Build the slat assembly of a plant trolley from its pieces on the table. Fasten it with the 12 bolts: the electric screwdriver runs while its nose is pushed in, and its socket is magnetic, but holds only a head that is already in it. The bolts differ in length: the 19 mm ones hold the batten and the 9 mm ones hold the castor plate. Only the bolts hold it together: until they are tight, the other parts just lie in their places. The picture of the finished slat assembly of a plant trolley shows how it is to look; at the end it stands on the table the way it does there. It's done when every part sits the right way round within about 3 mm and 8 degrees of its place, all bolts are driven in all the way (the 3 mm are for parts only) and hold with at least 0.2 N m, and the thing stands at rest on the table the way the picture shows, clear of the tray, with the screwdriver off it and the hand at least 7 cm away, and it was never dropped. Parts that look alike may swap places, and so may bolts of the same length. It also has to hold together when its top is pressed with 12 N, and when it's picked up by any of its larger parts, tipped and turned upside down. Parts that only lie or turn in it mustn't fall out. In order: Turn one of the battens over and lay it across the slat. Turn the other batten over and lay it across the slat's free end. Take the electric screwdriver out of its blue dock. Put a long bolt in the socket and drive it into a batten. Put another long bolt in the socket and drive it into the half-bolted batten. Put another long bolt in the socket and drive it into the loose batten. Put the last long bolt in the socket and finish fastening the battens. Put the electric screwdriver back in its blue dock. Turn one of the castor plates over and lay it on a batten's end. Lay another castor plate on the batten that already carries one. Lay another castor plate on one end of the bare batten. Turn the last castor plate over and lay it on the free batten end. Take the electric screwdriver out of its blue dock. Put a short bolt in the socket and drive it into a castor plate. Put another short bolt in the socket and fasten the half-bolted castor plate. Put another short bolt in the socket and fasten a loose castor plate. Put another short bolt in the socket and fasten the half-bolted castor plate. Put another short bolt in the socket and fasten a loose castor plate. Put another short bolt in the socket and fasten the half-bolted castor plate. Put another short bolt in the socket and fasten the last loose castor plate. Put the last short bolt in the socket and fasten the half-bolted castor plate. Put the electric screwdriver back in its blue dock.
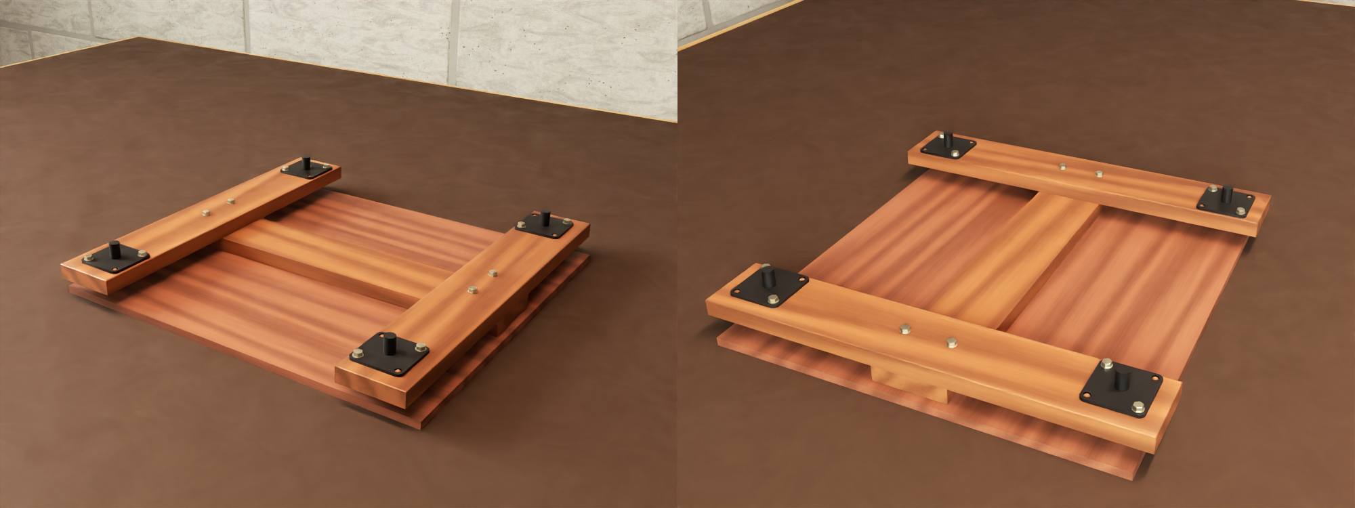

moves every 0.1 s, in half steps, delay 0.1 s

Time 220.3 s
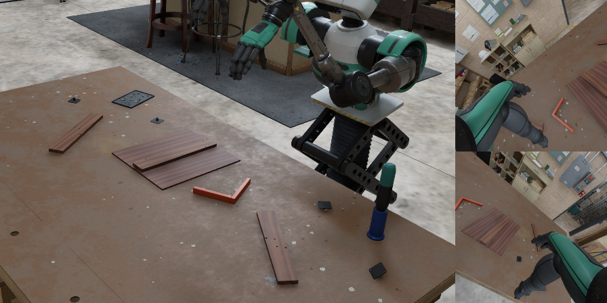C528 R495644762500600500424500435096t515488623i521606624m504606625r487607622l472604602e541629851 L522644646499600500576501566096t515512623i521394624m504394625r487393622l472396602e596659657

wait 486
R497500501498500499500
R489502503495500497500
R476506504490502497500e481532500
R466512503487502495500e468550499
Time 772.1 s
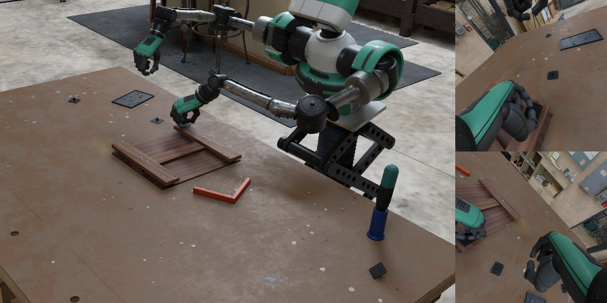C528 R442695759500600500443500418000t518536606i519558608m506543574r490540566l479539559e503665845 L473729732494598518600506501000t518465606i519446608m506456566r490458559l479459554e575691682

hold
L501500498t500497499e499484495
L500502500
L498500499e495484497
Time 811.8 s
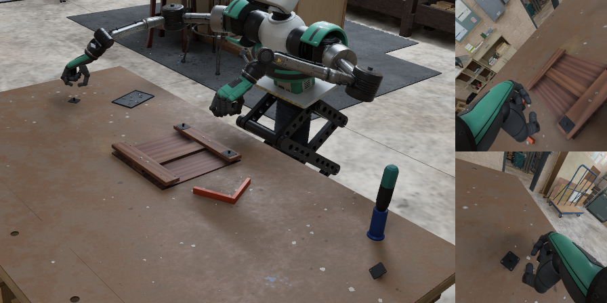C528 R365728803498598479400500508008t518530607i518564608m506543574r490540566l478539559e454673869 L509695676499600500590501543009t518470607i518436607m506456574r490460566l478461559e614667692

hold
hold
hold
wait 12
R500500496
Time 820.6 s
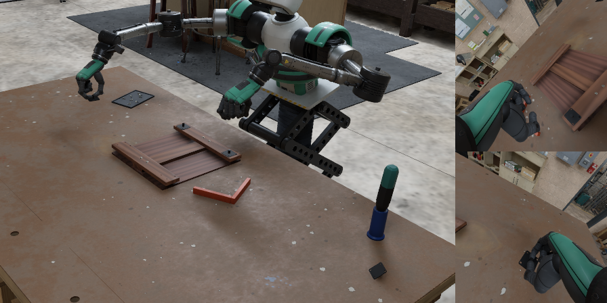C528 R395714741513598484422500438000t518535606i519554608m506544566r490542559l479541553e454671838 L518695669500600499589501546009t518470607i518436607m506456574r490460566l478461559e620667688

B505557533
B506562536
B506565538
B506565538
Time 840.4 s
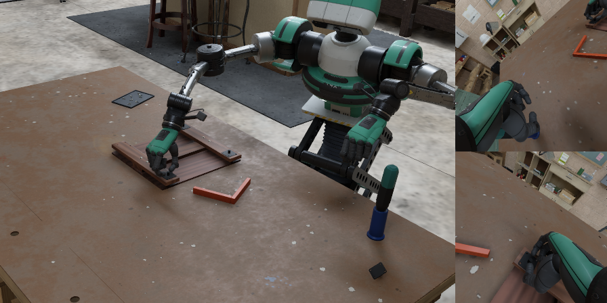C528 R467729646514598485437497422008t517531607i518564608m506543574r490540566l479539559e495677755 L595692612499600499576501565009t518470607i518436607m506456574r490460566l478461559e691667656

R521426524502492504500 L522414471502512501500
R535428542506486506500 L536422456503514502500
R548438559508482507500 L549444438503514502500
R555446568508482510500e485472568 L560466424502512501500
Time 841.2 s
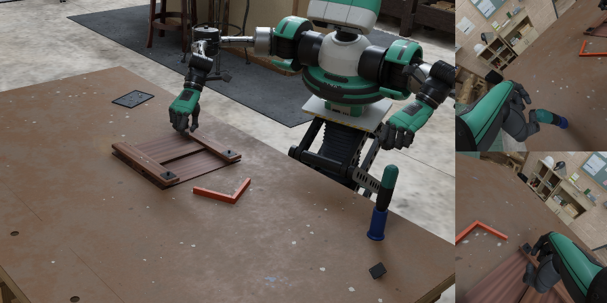C528 R481706666506600493453497412008t517531607i518564608m506543574r490540566l479539559e490667776 L613672590498600503586500552009t518470607i518436607m506456574r490460566l478461559e686662653

R550456560508480507500 L532476459500516500500
R540464550509484505500 L517484480500512500500
R529474536507490504500
R517486522504494500500
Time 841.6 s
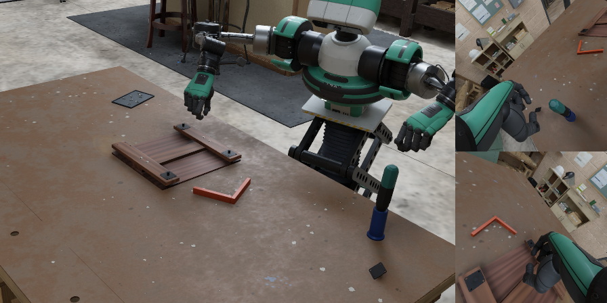C528 R491697678500600498465498406008t517531607i518564608m506543574r490540566l479539559e490665785 L621668580497600505590501543009t518470607i518436607m506456574r490460566l478461559e679659650

hold
hold
hold
hold
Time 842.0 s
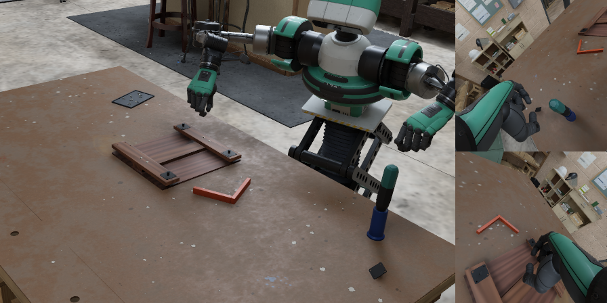C528 R493695681500600500467500405008t517531607i518564608m506543574r490540566l479539559e490664787 L621668580498600504591500542009t518470607i518436607m506456574r490460566l478461559e679659650

L500498500
B501506496
B503518488
B505532478
B507543470
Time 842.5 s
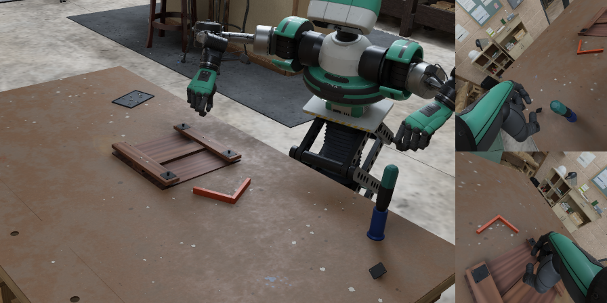C528 R493695681501600500466500406008t517531607i518564608m506543574r490540566l479539559e493664787 L619667579498600504591500541009t518470607i518436607m506456574r490460566l478461559e679659647

B510552464
B511559459
B512563456
B512562456
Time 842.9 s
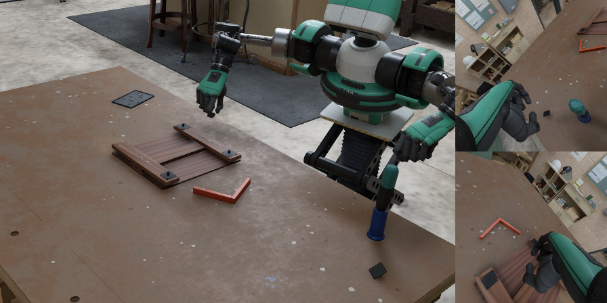C528 R500695679500600500458500409008t517531607i518564608m506543574r490540566l479539559e510664784 L617668566498600504594500533009t518470607i518436607m506456574r490460566l478461559e682659627

B511559459
B509552463
B508543470
R498500503 B506531478
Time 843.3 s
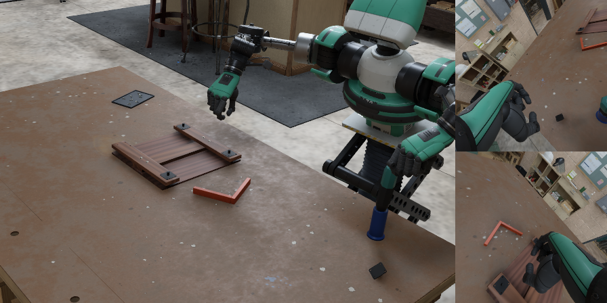C528 R509695675500600500446500416008t517531607i518564608m506543574r490540566l479539559e530664780 L609668547499600505598500520009t518470607i518436607m506456574r490460566l478461559e682659603

B503518488
hold
hold
hold
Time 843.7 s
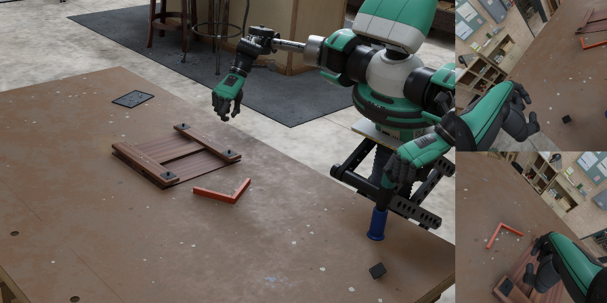C528 R512695674500600500443500418008t517531607i518564608m506543574r490540566l479539559e537664777 L606668542499600505599500516009t518470607i518436607m506456574r490460566l478461559e681659594

hold
hold
hold
hold
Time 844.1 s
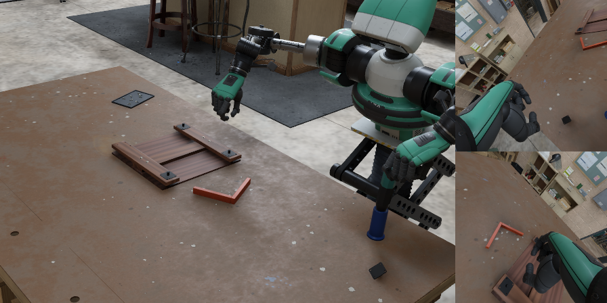C528 R511695674500600500443500418008t517531607i518564608m506543574r490540566l479539559e537664777 L606668542499600505599500516009t518470607i518436607m506456574r490460566l478461559e681659594

hold
hold
hold
hold
hold
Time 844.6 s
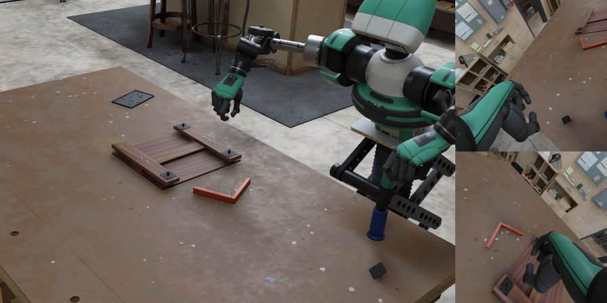C528 R511695674500600500443500418008t517531607i518564608m506543574r490540566l479539559e537664777 L606668542499600505599500516009t518470607i518436607m506456574r490460566l478461559e681659594

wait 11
L502514501
L502540501t500501500i500499500
L501566503
L499586502
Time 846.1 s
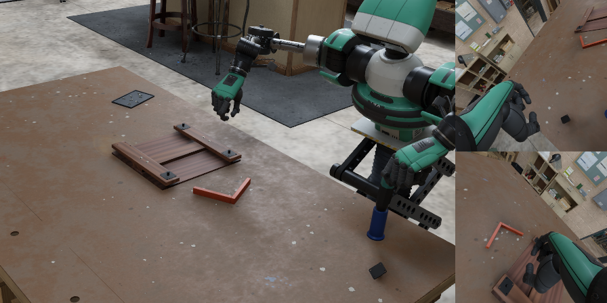C528 R511695674500600500443500418008t517531607i518564608m506543574r490540566l479539559e537664777 L606673543499600505599500516009t518470607i518436607m506456574r490460566l478461559e683661594

L500596504t500501500
L503600507
L505598508t499502500i499499500
L505598508t500501500e533522508
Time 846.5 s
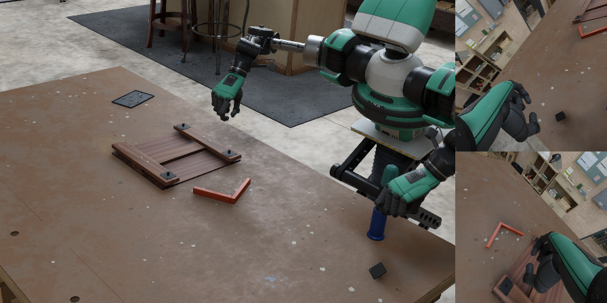C528 R511695674500600500443500418008t517531607i518564608m506543574r490540566l479539559e537664777 L606694543499600505599500516011t518471606i518435608m506456574r490460566l478461559e690669595

L504600505t500502500i500498500
L507602500t500501500i500499500
L507598500500498500500t500501500i500498500
L504586500
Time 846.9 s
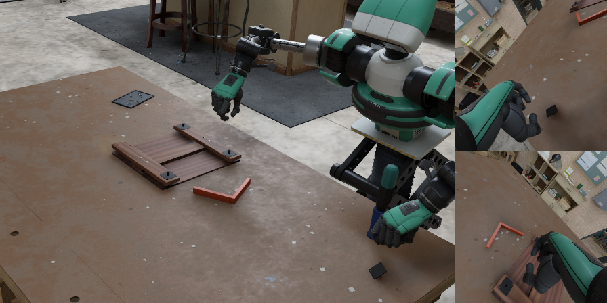C528 R511695674500600500443500418008t517531607i518564608m506543574r490540566l479539559e537664777 L607715544499600505599500516013t517473606i518433608m506456574r490460566l478461559e695674596

L503568502
L503552499
L503532499
hold
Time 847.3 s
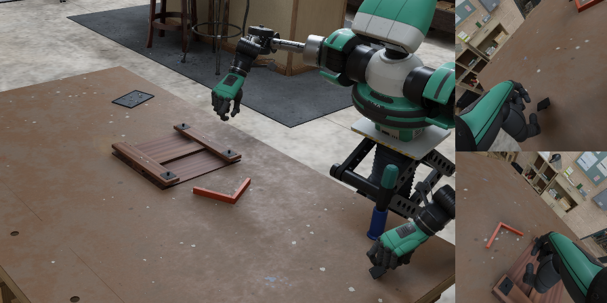C528 R511695674500600500443500418008t517531607i518564608m506543574r490540566l479539559e537664777 L608728544499600505599500517014t518473606i517432608m506456574r490460566l478461559e696678597

hold
L500498500
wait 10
L496502507
L489508519502502501500
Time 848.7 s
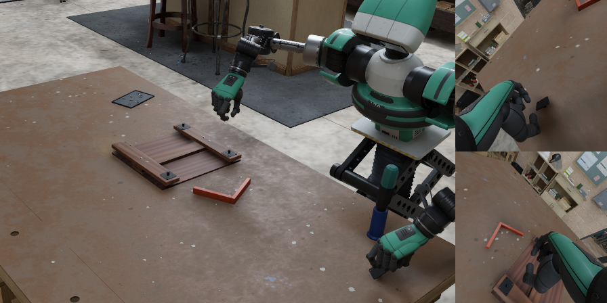C528 R511695674500600500443500418008t517531607i518564608m506543574r490540566l479539559e537664777 L608729544499600504599500517014t518473606i517432608m506456574r490460566l478461559e696678597

L486514524502504501500
L488520521
L492522514500502500500
L496522507
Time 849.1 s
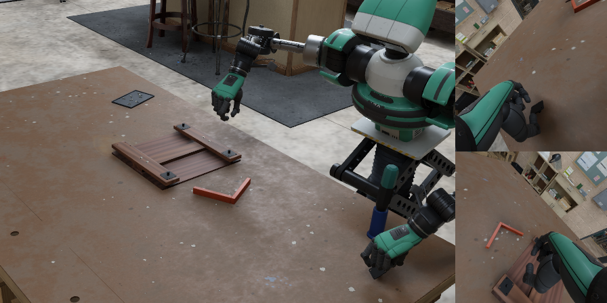C528 R511695674500600500443500418008t517531607i518564608m506543574r490540566l479539559e537664777 L606732548499600505599500515014t518473606i517432608m506456574r490460566l478461559e696679597

L496518502
L496516500e497498498
L494510499
hold
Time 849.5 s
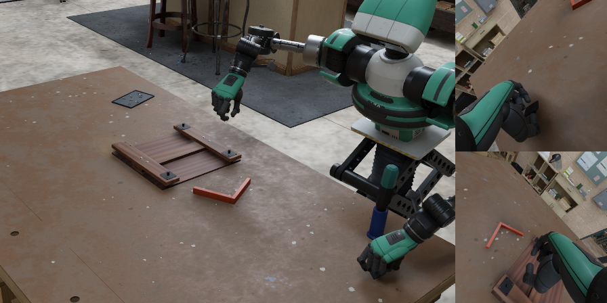C528 R511695674500600500443500418008t517531607i518564608m506543574r490540566l479539559e537664777 L605736549499600505599500515014t518473606i517432608m506456574r490460566l478461559e695680597

hold
Lt500497500i500503500
Lt500498499i500502499
Lt500495498i500504498m500500498r500499498l500500499
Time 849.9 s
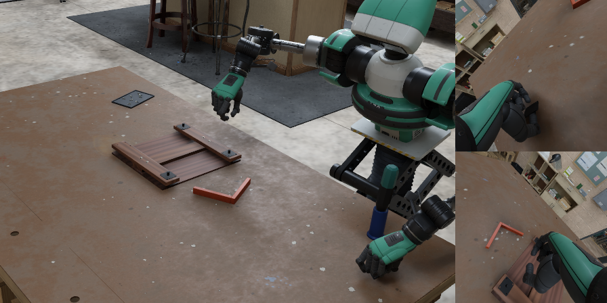C528 R511695674500600500443500418008t517531607i518564608m506543574r490540566l479539559e537664777 L604737549499600505599500515013t518473606i517433608m506456574r490460566l478461559e695680597

Lt500492497i501507497m500500497r500500497l501500497
Lt500492497i501507497m500500497r500500497
Lt501494498i501506498m500500497r500500497l501499497
Lt500497500i500502500m500500497r500500497l501499498
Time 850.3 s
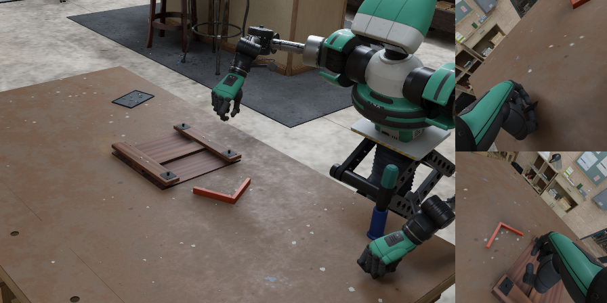C528 R511695674500600500443500418008t517531607i518564608m506543574r490540566l479539559e537665777 L604737549499600505599500515004t517466604i518438605m506456572r490460564l479461557e695680597

L497494501t500500502i499500502m500500497r500500497l500500498
L495488501i500500502m500500497r500499497l500500498
L491486499t500499501i500502501r500499498l500499499
L491488499t500502502i500500502m500500507r500500507l500500506
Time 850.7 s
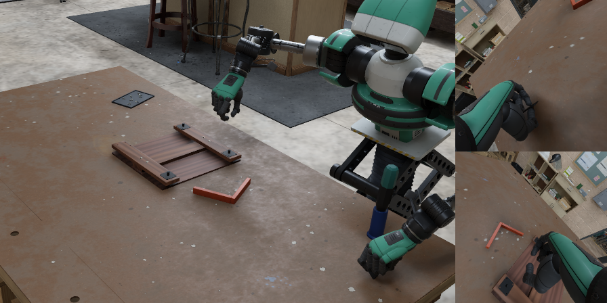C528 R511695674500600500443500418008t517531607i518564608m506543574r490540566l479539559e537665777 L604736549499600505599500515000t518463604i519441606m506456568r490460560l479461554e695680597

L491488499t500500501i500500501r500501507l500501506
L488488500i500501501
L487490499t500499499i500502499
L489492498t501495498i501505498m500500498r500499498l500499498
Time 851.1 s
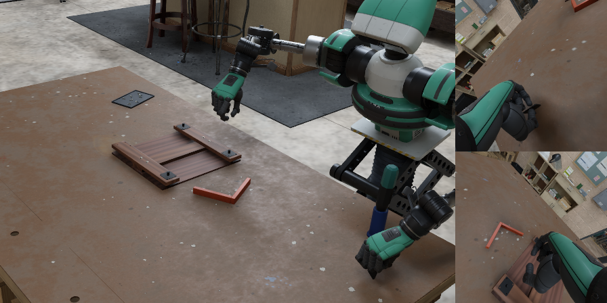C528 R511695674500600500443500418008t517531607i518564608m506543574r490540566l479539559e537665777 L601733548499600505599500515000t518464606i519442608m507456574r490460566l479461559e693680597

Lt501492496i501507496m500500497r500500497l500500497
Lt501492496i501507496m500500497r500500497l501500497
L500500500t499503502i499497502m500500502r500500502l500500502
Lt500501501i500500501
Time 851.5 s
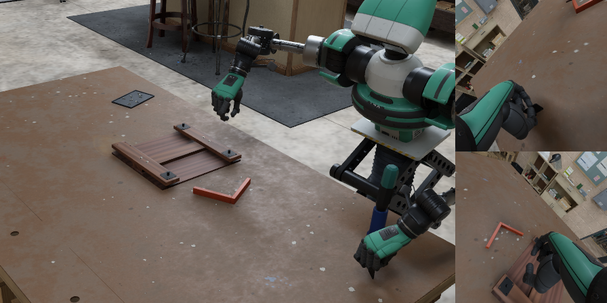C528 R511695674500600500443500418008t517531607i518564608m506543574r490540566l479539559e537665777 L600732548499600505599500515000t518460604i519446606m507456571r490460563l479461557e691680596

Lt500497499i501504499m500500499r500499500l500499500
L500498500t501492496i502508496m500500497r500500497l500500497
Lm500500497r500500497l501500497
Li501507496m500500497r500500497l500500498
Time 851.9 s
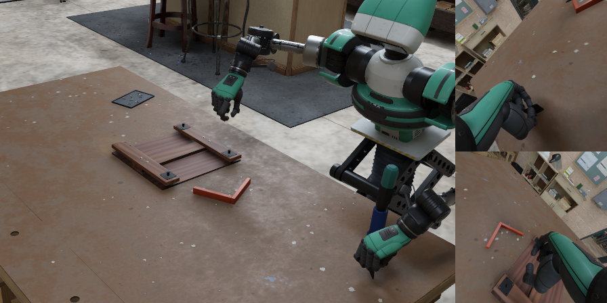C528 R511695674500600500443500418008t517531607i518564608m506543574r490540566l479539559e537665777 L600732548499600505599500515000t518460605i520446606m507456571r490459564l479460557e691680596

Lm500500497r500500497l500499498
Lm500500497l500500498
Lt500493496m500500497r500500497l500499498
Lm500500497l500499498
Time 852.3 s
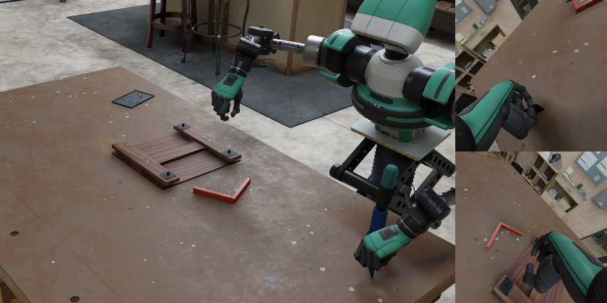C528 R511695674500600500443500418008t517531607i518564608m506543574r490540566l479539559e537665777 L600732548499600505599500515000t518459605i520447607m507456568r490460560l479460555e691680596

Lm500500497r500499497l500499498
L497500501501500494500t501493496m500499498l500499498
L496500500502500478500m500499498
L491500499504500465500r499499499
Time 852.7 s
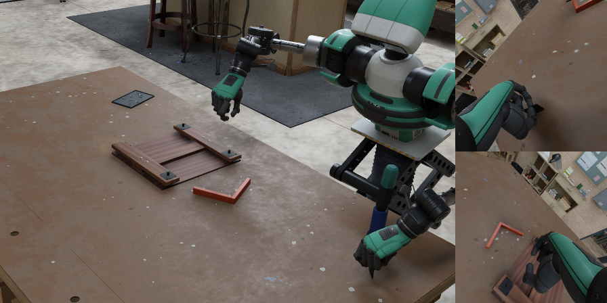C528 R511695674500600500443500418008t517531607i518564608m506543574r490540566l479539559e537665777 L600732548500600506599499515000t518459605i520447607m507456564r490459557l479459552e690680596

L488502497505500461500
L488502497504500463500r500498499
L491502499503500467500i500508496
L495502501503500476500t501495498i500505498r500499500
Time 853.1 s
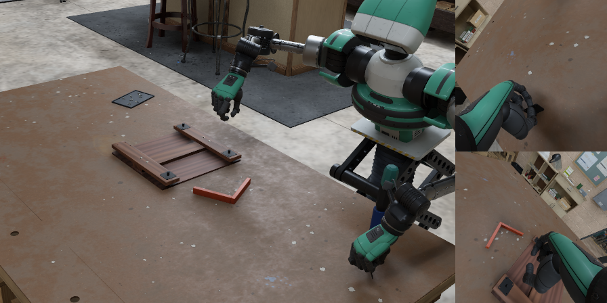C528 R511695674500600500443500418008t517531607i518564608m506543574r490540566l479539559e537665777 L599733548522597509596477514000t518459605i520447607m507455563r490458556l478458551e676678595

Lt500499500i500501500r500501500
Lt500501500i501499500
Li501498500
Lt501502499i501498499
